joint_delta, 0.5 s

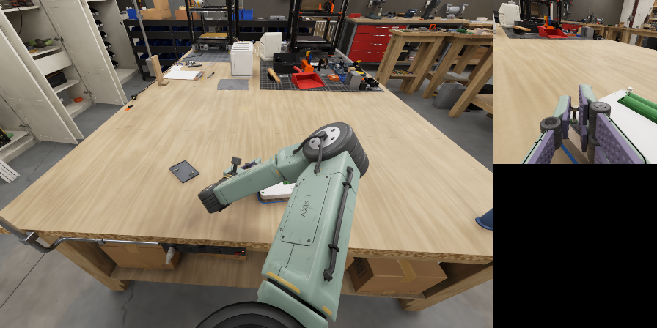R joints 30 106 -126 118 -159 103 129, 819 -6 59, 84 -51 -16, -51 -86 8, 8. Torso joints 588. Base. Camera 240 4 566, 75 3 -66, 5 -100 0

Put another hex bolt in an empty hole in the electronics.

R498497498498498501501497 B500500500
